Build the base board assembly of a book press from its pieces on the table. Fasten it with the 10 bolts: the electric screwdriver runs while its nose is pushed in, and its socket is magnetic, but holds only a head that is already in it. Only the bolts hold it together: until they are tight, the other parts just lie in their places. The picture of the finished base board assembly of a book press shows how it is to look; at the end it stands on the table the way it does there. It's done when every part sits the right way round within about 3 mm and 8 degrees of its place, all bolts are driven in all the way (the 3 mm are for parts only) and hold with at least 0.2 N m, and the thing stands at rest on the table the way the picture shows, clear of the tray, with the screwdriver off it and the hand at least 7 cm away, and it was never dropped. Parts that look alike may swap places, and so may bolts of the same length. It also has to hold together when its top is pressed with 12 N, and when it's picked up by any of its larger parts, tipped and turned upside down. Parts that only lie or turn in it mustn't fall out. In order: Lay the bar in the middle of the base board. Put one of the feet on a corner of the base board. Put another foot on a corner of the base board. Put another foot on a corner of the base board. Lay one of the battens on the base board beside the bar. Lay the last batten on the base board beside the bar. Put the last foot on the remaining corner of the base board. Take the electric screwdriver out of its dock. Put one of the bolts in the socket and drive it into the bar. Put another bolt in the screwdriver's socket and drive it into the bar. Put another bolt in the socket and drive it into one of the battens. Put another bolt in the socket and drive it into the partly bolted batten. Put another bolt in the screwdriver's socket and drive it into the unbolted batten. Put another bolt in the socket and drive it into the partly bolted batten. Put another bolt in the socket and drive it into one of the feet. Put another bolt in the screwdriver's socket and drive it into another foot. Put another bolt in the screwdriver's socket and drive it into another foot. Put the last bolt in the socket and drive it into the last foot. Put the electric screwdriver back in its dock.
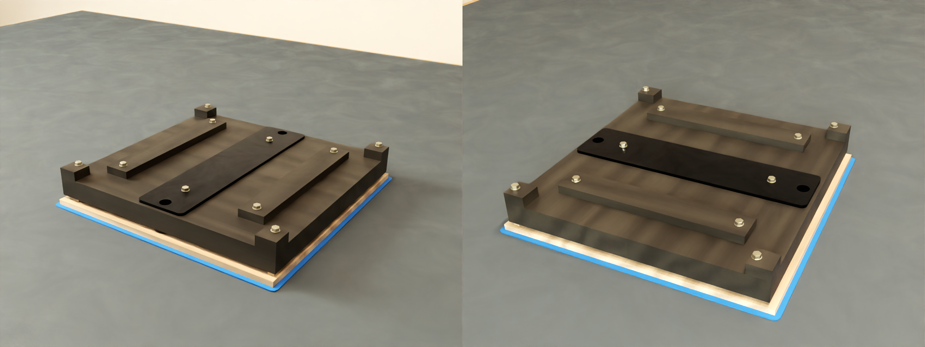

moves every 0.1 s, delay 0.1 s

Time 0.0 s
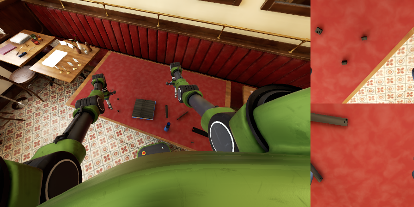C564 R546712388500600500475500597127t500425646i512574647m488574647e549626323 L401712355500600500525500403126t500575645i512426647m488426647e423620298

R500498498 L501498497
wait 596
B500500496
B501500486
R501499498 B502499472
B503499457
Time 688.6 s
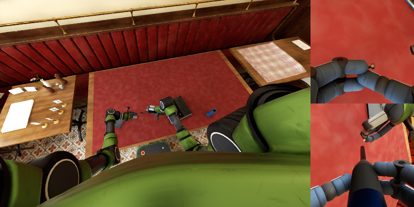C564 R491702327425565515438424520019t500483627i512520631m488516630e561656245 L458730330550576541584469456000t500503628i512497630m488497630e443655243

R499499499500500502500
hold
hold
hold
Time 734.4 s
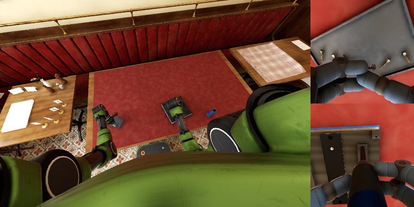C564 R548710331499600499413499451019t500483626i512521630m488516629e561655241 L406739313491599511570514430000t500503628i512498630m488497630e438654249

Lt500498499i500502499m500503499
Lt500497498i500502498m500503498
hold
Lt500498499i500502499
Lt500497498i500503498m500504498
Lt500496498
Lt500497498
Lm500503498
Li500502498
hold
hold
Lt500496498i500503498m500504498
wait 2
Lt500498498m500503498
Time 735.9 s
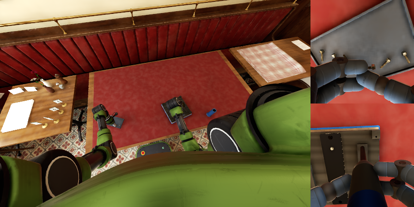C564 R548710331499600499413499451019t500483626i512521630m488516629e561655241 L406739313491599511570514430000t500502628i512497630m488497630e438654249

Lt500498499i500502499
hold
Lt500496498i500503498m500504498
Lt500497498
R501509498 L502498501t500498499i500502499m500503499
R501506498 L509494503501499497500
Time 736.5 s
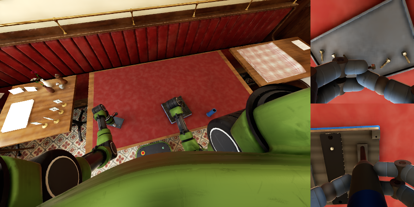C564 R548710331499600499413499451019t500483626i512521630m488516629e561655241 L406739313491599511570514430000t500503628i512498630m488497630e438654249

R501502498 L519490506502497493500
R502498498 L532489510504494487500t500499500i500501499m500502499
R502494498 L543489514506491482500
R501489498 L551490516507490478500
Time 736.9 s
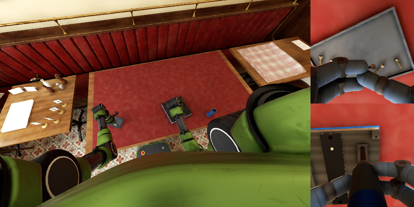C564 R548710330499600499413499451019t500483627i512521630m488516629e561655240 L410736315496599512572511432000t500503628i512498630m488497630e439654247

R500486498500501501500t500517490 L556492516508489476500t500500499i500501499m500501499
R495480498500503503500i500483491 L558493516508489476500
R486477498499506507500t500516490i500483492 L558494516508489476500t500499499m500502498
R470481498497512514500m500489494 L558494516508489475500t500495497i500504497m500505497
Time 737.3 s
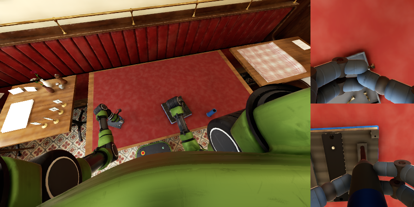C564 R548706329498600499412498452019t500483627i512521631m488516630e561655240 L426734320517596520580499440000t500503628i512497630m488496630e440655245

R455487498496517521500t500515491i500484492 L557495516508489475500t500493496i500505497m500506497
R444493499495521526500 L557494517508489475500t500494496
R440497498494523528500 L554494516508489477500t500496498i500503498m500504498
R438499497494523529500m500490494 L547495513507491480500t500498499i500502499m500502499
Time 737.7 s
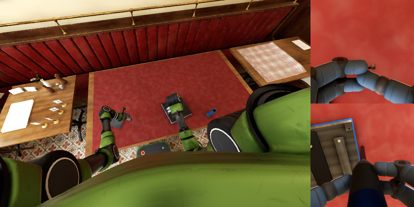C564 R536702329480598497408481466019t500483627i512521631m488516630e560656244 L444732326537587531584482449000t500503628i512497630m488497630e441655244

R438501497494524529500 L536496509505493485500
R437501496494524529500 L523498505503495490500
R437501497494524529500
R437501496494523529500
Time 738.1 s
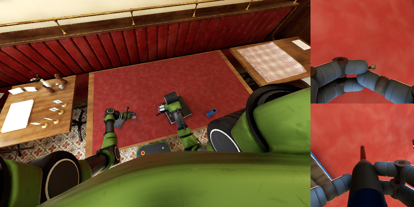C564 R516702328452588500413452491019t500483627i512521631m488516630e559656247 L457730330549578540584470455000t500503628i512498630m488497630e443655243

R440500496494523528500 L501499500
R448501496495519524500t500514492i500485493
R460500496496515519500
R476500497498510512500
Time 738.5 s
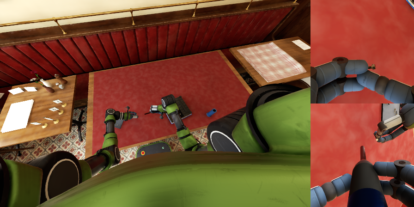C564 R497702327430571509430429513019t500483627i512520631m488516630e560656246 L458730330550576541584469456000t500503628i512498630m488497630e443655243

hold
hold
hold
R499500499500500501500
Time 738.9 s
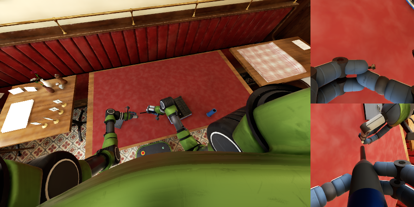C564 R491702327424564514439423520019t500483627i512520631m488516630e561656245 L458730330550576541584469456000t500503628i512498630m488497630e443655243

hold
R500499499
hold
hold
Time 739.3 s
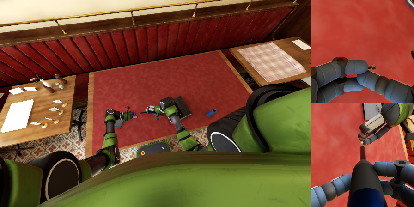C564 R490702327424563514440423520019t500483627i512520631m488516630e561656245 L458730330550576541584469456000t500503628i512498630m488497630e443655243

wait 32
R499500499499501500500
R495504501495504501500 L501499501
R490509502491507502500 L501499502
R487512503489509502500
